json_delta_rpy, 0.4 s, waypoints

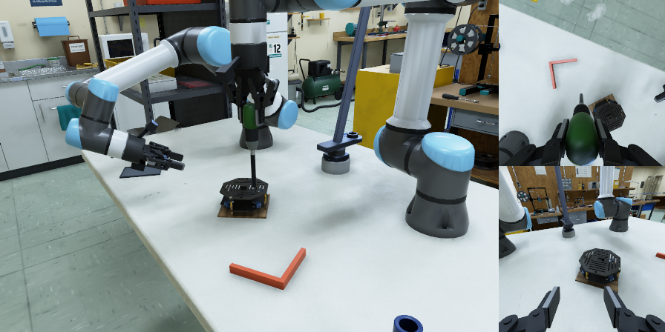R 559 -96 910, -86 30 -42, 35 93 -5, 61. L 484 198 1093, 1 -2 -100, 36 -93 2, 36. Camera 917 860 1295, -50 -78 -38, -83 55 -5

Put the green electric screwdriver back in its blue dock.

{"right": {"position": {"x": 7.9, "y": -6.2, "z": 3.0}, "rotation": {"roll": 0.1, "pitch": 0.4, "yaw": 0.2}}, "left": {"position": {"x": 9.1, "y": 93.9, "z": 1.7}, "rotation": {"roll": 0.5, "pitch": 0.0, "yaw": 0.0}, "grip": 0.31}}
